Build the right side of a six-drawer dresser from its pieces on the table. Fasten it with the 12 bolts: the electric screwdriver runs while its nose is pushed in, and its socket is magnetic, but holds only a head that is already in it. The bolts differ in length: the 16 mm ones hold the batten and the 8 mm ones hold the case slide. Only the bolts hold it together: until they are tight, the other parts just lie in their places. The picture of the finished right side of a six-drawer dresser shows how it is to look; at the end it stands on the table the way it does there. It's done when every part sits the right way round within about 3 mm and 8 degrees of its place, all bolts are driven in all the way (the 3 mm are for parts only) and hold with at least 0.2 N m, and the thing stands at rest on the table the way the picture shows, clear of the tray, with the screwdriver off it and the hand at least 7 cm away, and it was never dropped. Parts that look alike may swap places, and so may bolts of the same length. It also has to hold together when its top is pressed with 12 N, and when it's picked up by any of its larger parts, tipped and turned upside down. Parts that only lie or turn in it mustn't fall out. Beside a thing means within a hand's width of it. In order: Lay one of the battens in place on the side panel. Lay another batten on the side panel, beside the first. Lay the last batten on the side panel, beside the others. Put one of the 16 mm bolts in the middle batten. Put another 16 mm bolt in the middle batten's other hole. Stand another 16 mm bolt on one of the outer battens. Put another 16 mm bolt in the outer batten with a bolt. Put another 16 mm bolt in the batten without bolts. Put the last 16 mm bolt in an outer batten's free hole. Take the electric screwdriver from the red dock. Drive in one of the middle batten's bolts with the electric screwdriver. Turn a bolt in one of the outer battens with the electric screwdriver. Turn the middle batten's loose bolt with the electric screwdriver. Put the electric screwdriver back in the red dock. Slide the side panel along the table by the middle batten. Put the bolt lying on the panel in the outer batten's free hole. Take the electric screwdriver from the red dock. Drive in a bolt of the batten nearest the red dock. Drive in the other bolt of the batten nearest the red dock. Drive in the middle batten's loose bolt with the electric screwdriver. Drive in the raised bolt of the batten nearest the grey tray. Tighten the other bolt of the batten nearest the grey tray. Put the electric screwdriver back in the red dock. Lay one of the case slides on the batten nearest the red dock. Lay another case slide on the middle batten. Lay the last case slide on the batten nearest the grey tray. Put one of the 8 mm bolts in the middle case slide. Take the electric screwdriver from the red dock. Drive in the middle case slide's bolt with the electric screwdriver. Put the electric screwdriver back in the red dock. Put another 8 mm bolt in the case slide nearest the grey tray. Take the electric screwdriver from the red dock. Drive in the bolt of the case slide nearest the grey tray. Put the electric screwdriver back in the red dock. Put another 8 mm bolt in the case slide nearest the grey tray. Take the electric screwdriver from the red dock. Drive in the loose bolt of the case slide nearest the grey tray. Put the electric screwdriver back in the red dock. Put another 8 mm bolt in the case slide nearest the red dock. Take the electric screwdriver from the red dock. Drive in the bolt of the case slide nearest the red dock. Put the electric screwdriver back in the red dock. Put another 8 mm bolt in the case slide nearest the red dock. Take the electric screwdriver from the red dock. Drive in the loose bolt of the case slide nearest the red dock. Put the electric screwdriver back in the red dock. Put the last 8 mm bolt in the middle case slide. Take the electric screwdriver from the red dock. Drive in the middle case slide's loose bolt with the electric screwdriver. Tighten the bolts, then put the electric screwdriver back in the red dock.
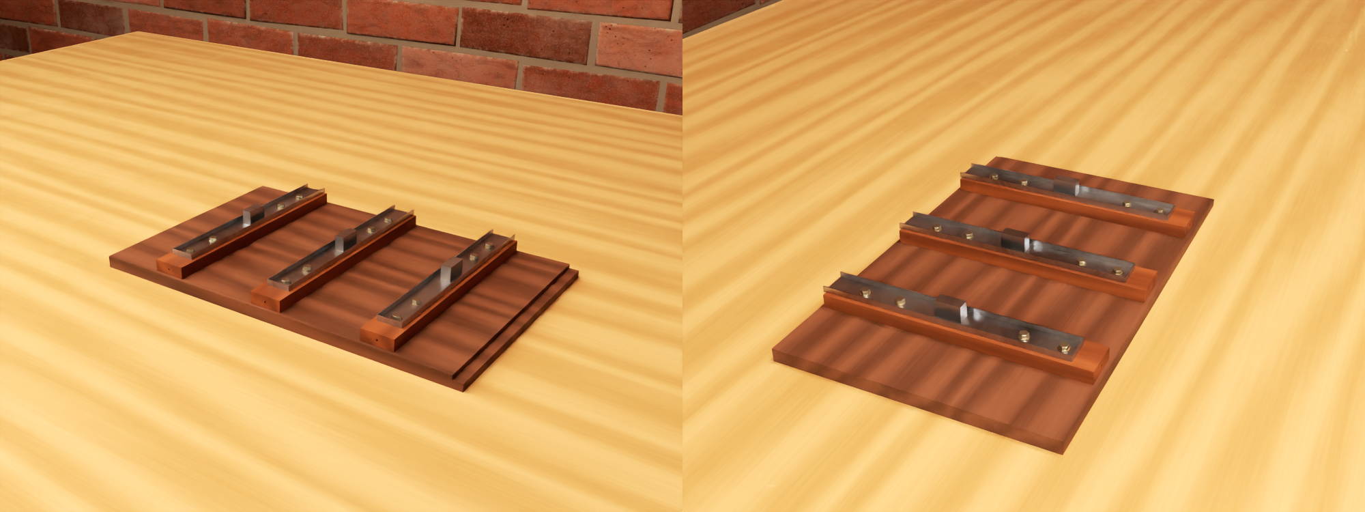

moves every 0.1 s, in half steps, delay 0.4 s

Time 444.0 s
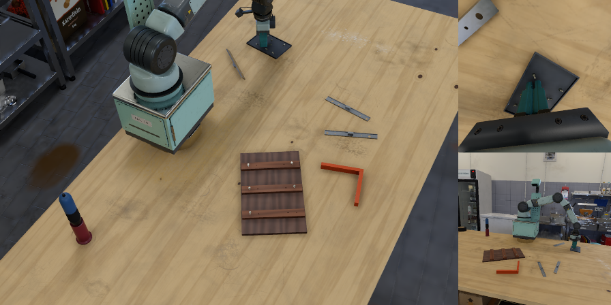C550 R511865690501600500503500600005e478743648

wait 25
R502496499
R502482499501500502500
R505466491499502503500
R511462471501510506500
R519468445501520513500
R528472421501528517500
R531472409503532521500
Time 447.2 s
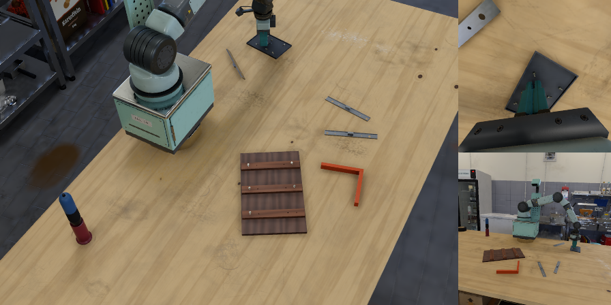C550 R511862690500600501503499600004e478742648

R531474400504536523500
R531478395506536522500
R529480399507536521500
R530482398507536521500
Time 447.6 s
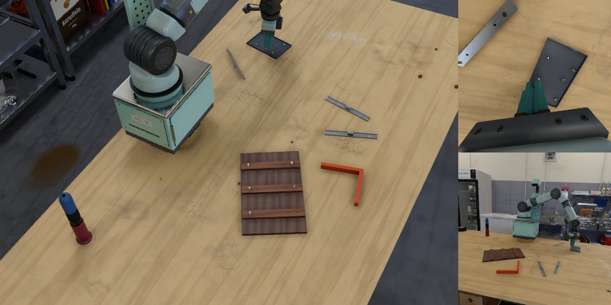C550 R515856677492600502518500598004e483735640

R528484402509536520500
R524486399511534519500
R524484394513536518500e533488399
R521484398512536517500
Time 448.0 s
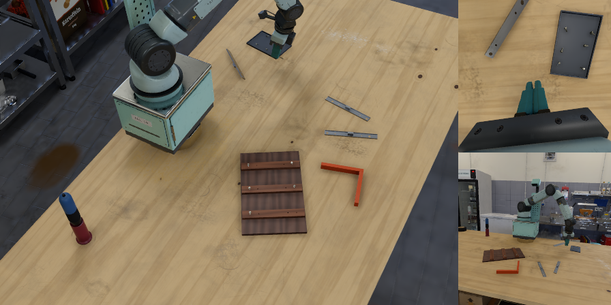C550 R521851656478597511543499590004e495729622

R521486398514536516500
R520488399516534515500
R521488396516534515500
R518488395517534514500
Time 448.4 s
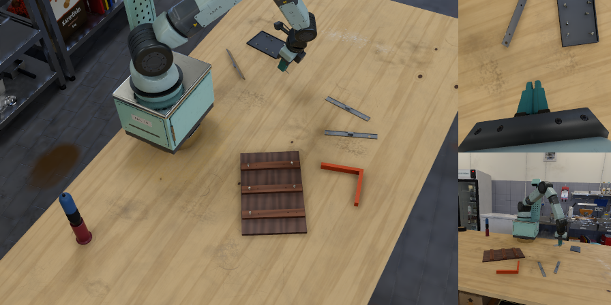C550 R526848635470592525564500577004e503726601

R515490394517534512500
R514492390518536511500
R512494396518536510500
R514494390519536509500
